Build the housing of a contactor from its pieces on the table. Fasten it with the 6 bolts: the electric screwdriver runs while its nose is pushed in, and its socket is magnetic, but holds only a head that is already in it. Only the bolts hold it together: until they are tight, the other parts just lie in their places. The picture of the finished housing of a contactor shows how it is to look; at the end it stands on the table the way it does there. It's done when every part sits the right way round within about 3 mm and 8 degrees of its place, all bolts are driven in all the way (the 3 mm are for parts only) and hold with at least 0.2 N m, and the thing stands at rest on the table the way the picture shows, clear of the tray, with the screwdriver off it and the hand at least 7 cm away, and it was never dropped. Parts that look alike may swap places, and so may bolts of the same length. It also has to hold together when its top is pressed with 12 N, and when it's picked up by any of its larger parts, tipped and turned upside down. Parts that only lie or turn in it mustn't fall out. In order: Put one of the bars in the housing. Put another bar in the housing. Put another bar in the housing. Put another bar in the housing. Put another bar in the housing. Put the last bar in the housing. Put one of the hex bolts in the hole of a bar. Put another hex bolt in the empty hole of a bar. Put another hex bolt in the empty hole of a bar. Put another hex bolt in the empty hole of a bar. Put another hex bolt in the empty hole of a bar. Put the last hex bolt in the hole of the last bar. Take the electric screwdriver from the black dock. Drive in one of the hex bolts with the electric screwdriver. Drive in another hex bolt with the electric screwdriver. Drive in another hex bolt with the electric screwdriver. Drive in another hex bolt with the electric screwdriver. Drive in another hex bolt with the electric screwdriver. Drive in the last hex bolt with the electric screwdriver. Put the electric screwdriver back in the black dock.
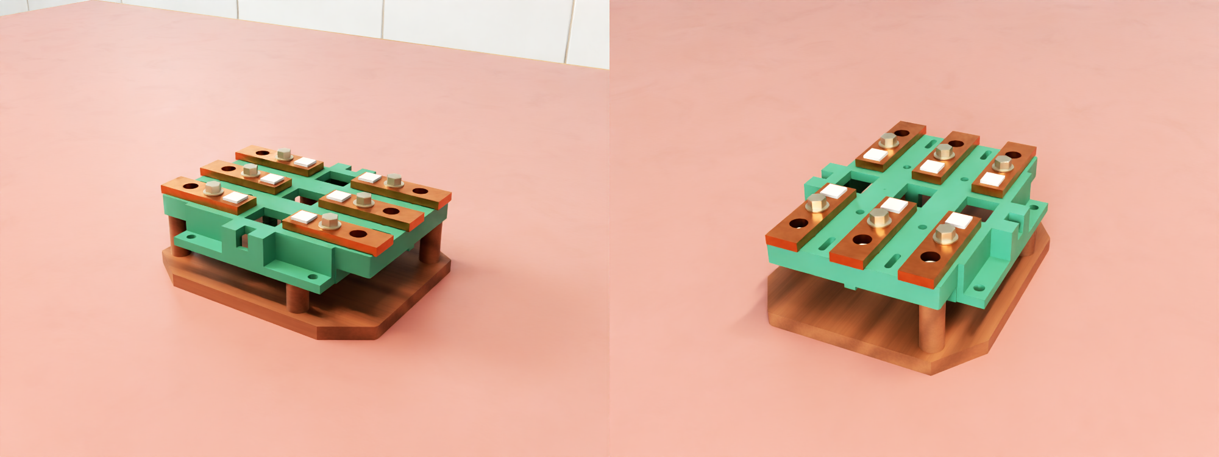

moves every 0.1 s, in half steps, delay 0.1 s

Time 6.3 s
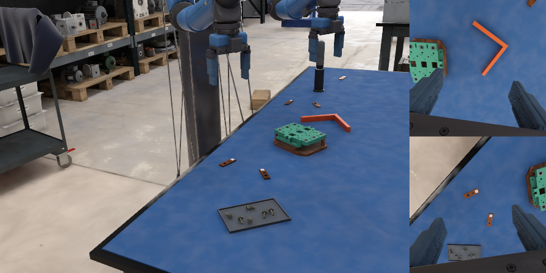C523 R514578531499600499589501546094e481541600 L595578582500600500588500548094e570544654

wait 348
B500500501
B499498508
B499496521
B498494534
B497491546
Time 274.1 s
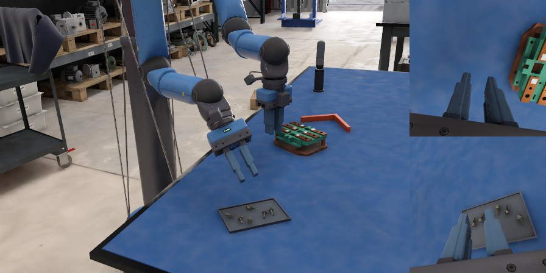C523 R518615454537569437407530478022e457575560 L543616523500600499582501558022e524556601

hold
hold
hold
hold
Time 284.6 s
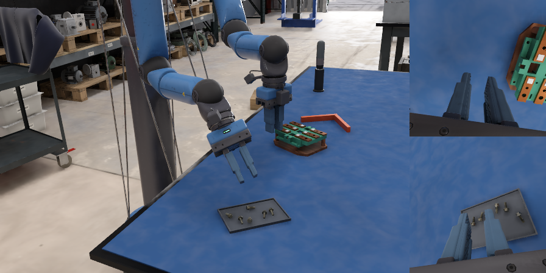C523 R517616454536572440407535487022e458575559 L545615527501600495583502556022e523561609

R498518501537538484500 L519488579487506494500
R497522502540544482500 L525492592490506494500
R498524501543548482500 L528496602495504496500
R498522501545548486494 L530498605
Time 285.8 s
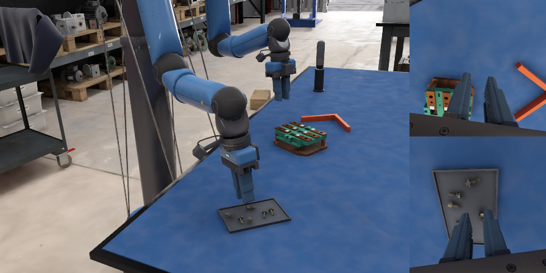C523 R516630457513599493465511593015e473568530 L561613588505599490586501552022e510575654

R498512501511512503500 L519516581510492506500
R500508500504506500500 L515516563509494504500
L509512541508496502500
L507508524506498503500
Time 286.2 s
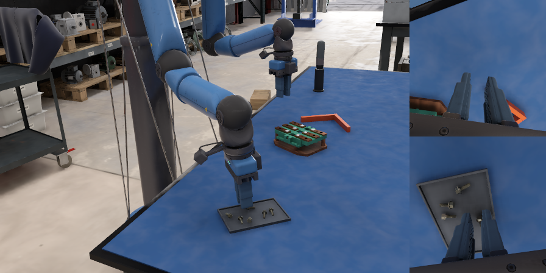C523 R516633457509600502477500597018e475565525 L565616606501600497583501556022e505575659

hold
L503500501500498500500
hold
hold
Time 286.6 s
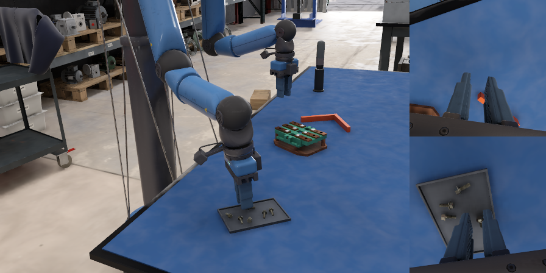C523 R516633457509600502477501597018e475565525 L566617609500600499582501557022e505575659

hold
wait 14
R500506500
R501514502500498500500
R499514503
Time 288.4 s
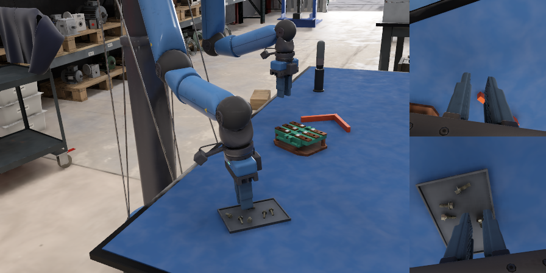C523 R516634457509600502477501597018e475565525 L566617609500600499582501558022e505575659

R499512503
R498508501
R500504500500500500482
hold
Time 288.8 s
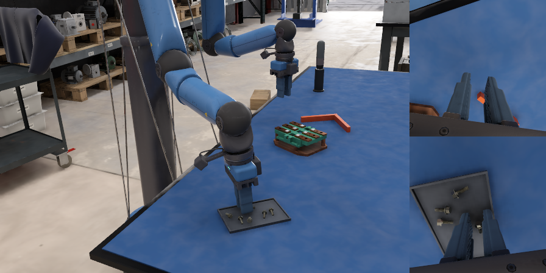C523 R516637457509600502476501597018e475565525 L566617609500600499582501558022e505575659

R500502500
hold
hold
hold
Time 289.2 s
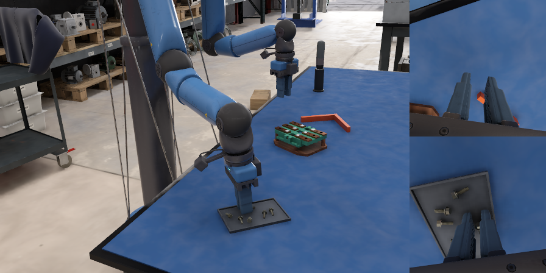C523 R516637457509600502476500597011e475565525 L566617609500600499582501558022e505575659

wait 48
R500498500
R500492500
R504484507501504497500
R512474516501512493500
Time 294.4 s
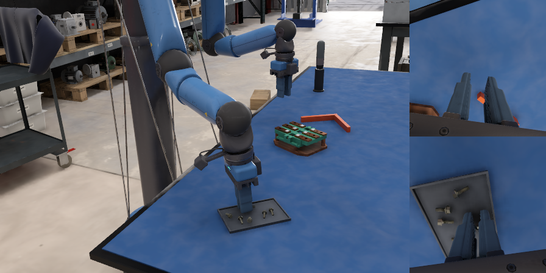C523 R516636457510600502476501597010e475565525 L566617609500600499582501558022e505575659

R520466530501522486500
R527460544502532478500
R534456559508540474500
R539454572515548471500
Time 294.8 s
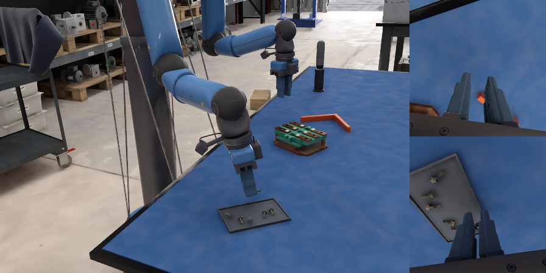C523 R521628465522597499496502600010e471569533 L566617609500600499582501558022e505575659

R543458579523550471500
R545468578531550473500
R545478578540548477500
R544486581547544482500
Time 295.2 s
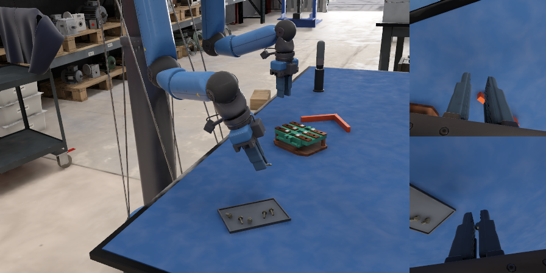C523 R532619484544589506536476590010e465573547 L566617609500600499582501558022e505575659

R541492585553542488500
R542496589556542493500
R542498589558540497500
R539496588562536499500
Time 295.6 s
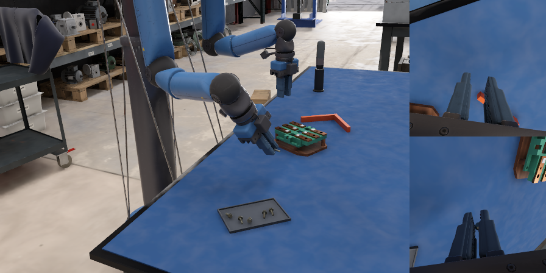C523 R541618503554580525558443558010e463574552 L566617609500600499582501558022e505575659

R539496588565534505500
R539496588568530510500
R538494587568528514500
R535494586566524520500
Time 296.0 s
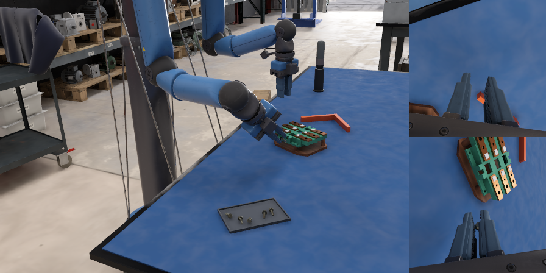C523 R549617520558568545570430515010e463574553 L566617609500600499582501558022e505575659

R532496585567520524500
R531498583567518529500
R531498579565516534500
R534494575562512536500
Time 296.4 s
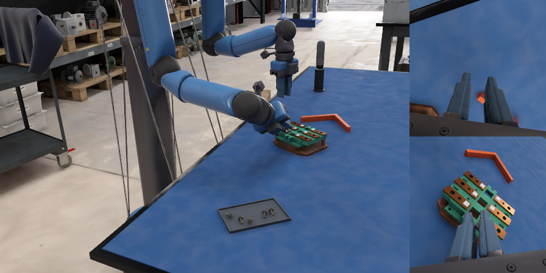C523 R557617540554549568583454468010e466574552 L566617609500600499582501558022e505575659

R532496569557508536500
R526502561549506534500
R520504546539504528500
R511506531528504521500
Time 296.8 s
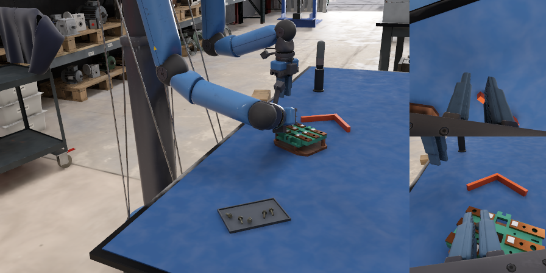C523 R563617552548535581588487453010e471573550 L566617609500600499582501558022e505575659

R505506518516502512500
R502506508506500506500
R503504501
R502504499
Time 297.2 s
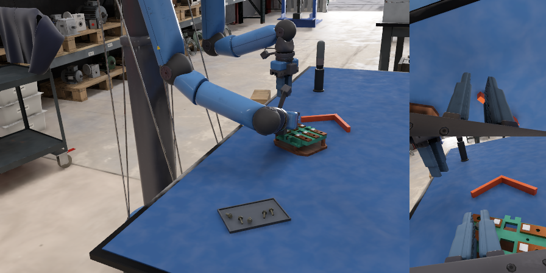C523 R564618555546530583588500452010e474572549 L566617609500600499582501558022e505575659

hold
hold
hold
hold
hold
R500500500
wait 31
R500502500
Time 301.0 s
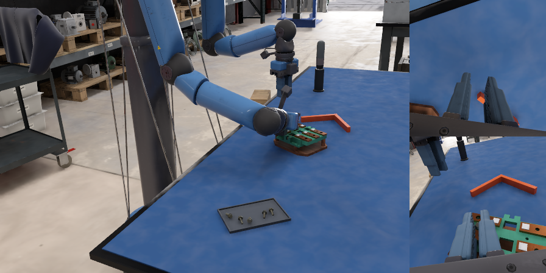C523 R564619555546530583588500452010e475572549 L566617609500600499582501558022e505575659

R498504501
R498504501
R497504499
R497504499
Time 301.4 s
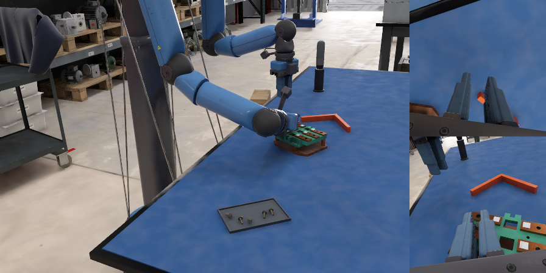C523 R564620555546530583588500452010e475572549 L566617609500600499582501558022e505575659

R498504501
hold
R498504501
R500504500
R501504502
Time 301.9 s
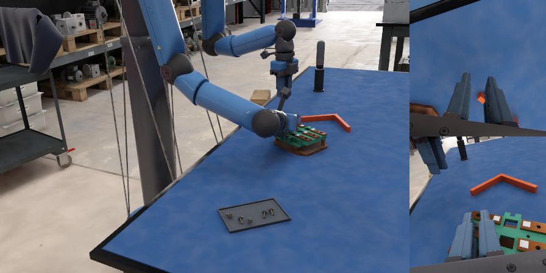C523 R564620555546530583587499452010e475572549 L566617609500600499582501558022e505575659

R502506503
R501506502
R498510501
R498514501
R500500500
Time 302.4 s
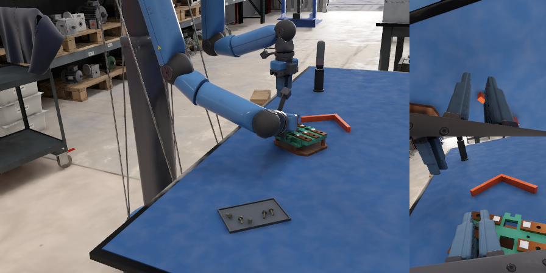C523 R564620555546529584588499452010e475572548 L566617609500600499582501558022e505575659

R500500500499500503500
hold
hold
hold
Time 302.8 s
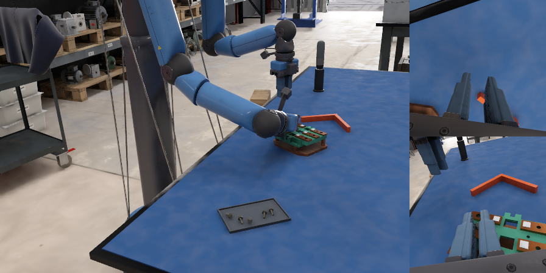C523 R564620555546530584588500452010e475572548 L566617609500600499582501558022e505575659

hold
hold
hold
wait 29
R498502501502500499500
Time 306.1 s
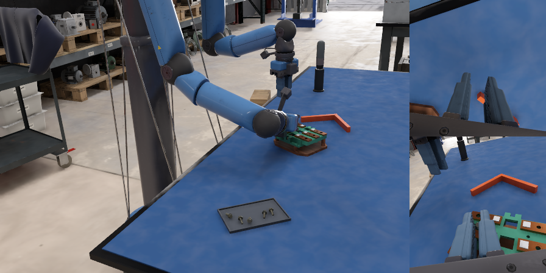C523 R564620555546530584588500452010e475572548 L566617609500600499582501558022e505575659

R497502502502500496500
R498504504
R500504504
R500502500
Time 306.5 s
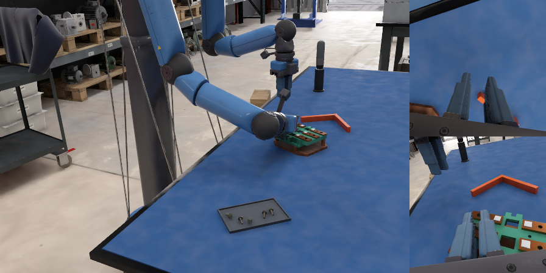C523 R564620556547528584588499452010e475572548 L566617609500600499582501558022e505575659

R499500498
R501498497
R503498498
R502502499
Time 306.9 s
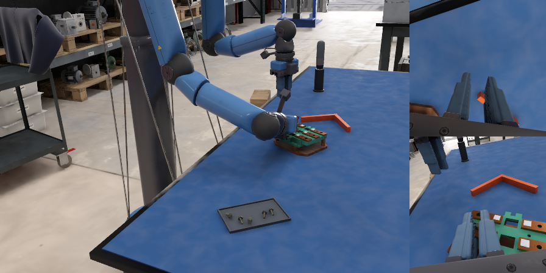C523 R564621555547528584588499452010e475572548 L566617609500600499582501558022e505575659

R498504501
R498506501
R498506501
R498504501
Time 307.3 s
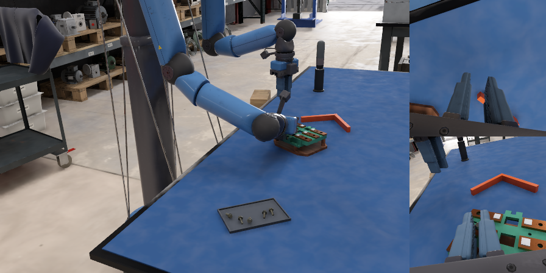C523 R564622555547528584588499452010e476572548 L566617609500600499582501558022e505575659

hold
R500500500
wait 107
R500500500500500500514
R500500500500500500507
hold
hold
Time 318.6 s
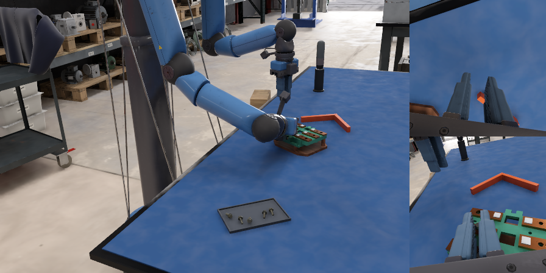C523 R564622555547528584588499452010e476572548 L566617609500600499582501558022e505575659

hold
hold
hold
R500496500
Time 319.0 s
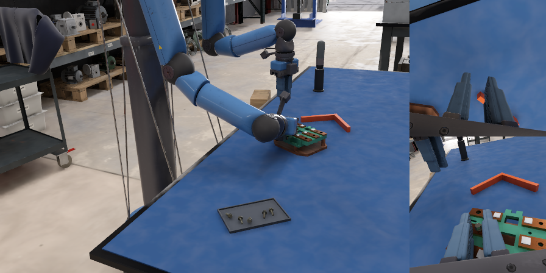C523 R564622555547528584588499452017e476572548 L566617609500600499582501558022e505575659

R499492498
R497488495
R497484490497502499500
R493482479489502497500
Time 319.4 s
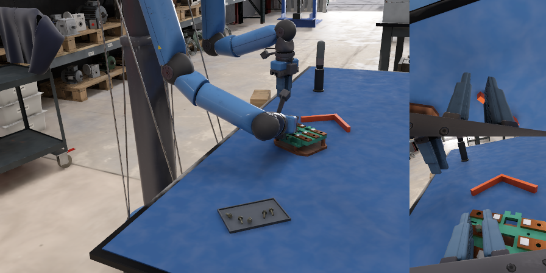C523 R563620555547528584587499452017e475572548 L566617609500600499582501558022e505575659

R487484461480502493500
R484486440466504489500
R480492424454506487500
R476498410445504488500
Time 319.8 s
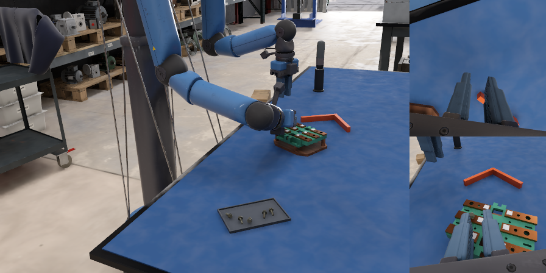C523 R560617544551542575585483451017e471573550 L566617609500600499582501558022e505575659

R475502399439504491500
R474502393440504495500
R471504392441502501500
R470506391444498507500
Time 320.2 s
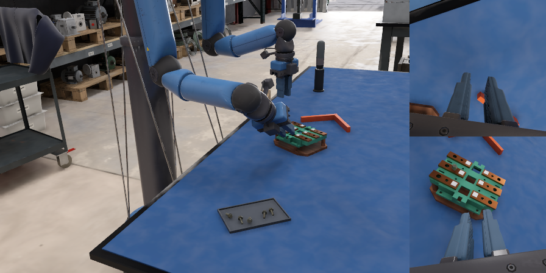C523 R553617519556570545583457464017e466574551 L566617609500600499582501558022e505575659

R468508387446498510500
R466508388448496514500
R465508391450494517500
R464510392455492521500
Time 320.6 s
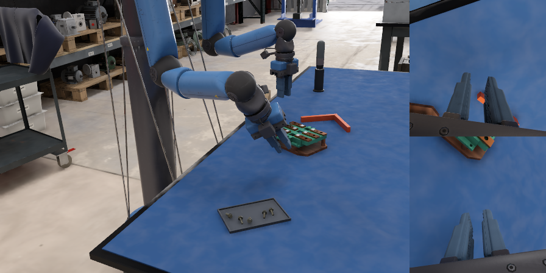C523 R546618494547587516588455485017e468573547 L566617609500600499582501558022e505575659

R461514395459492525500
R465522398465490531500
R468530403471488535500
R469536414481488536500
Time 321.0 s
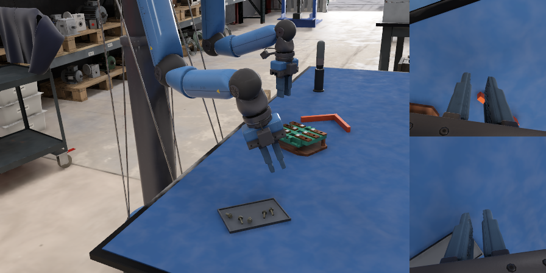C523 R539622475530595497596470500017e472571541 L566617609500600499582501558022e505575659

R469540426489488536500
R475538440493490532500
R482534457496492525500
R489524476497494515500
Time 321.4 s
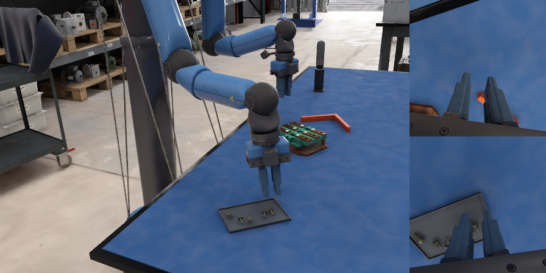C523 R533630460506599491599495509017e480566530 L566617609500600499582501558022e505575659

R494514490499496507500
hold
hold
hold
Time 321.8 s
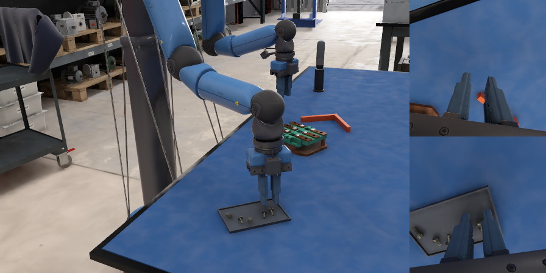C523 R532633457501600491599500512017e483563525 L566617609500600499582501558022e505575659

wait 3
R500502500
R500508500
R500514500
R500514500
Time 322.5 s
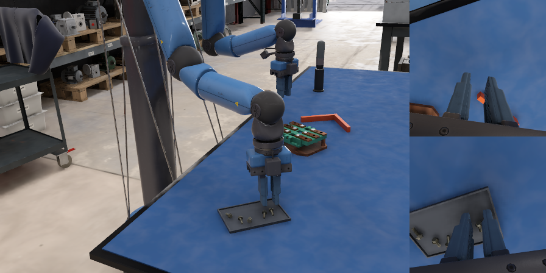C523 R532635457501600491599500512017e483563525 L566617609500600499582501558022e505575659

R500512500
R499508498
hold
R499500494
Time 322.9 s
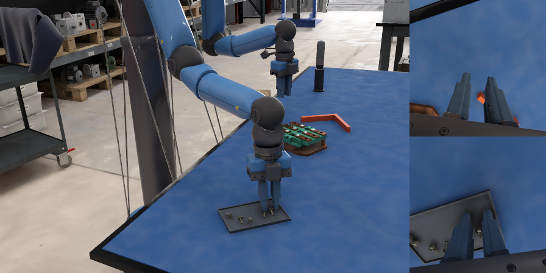C523 R532637457501600491599500512017e483563525 L566617609500600499582501558022e505575659

R499500489
R500500491
hold
hold
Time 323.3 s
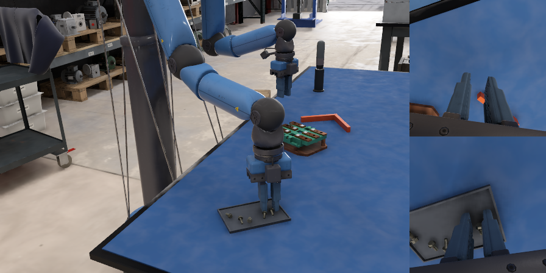C523 R532637456501600491599500512017e484562523 L566617609500600499582501558022e505575659

hold
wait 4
R499500503
R499500503500498500482
R499500503
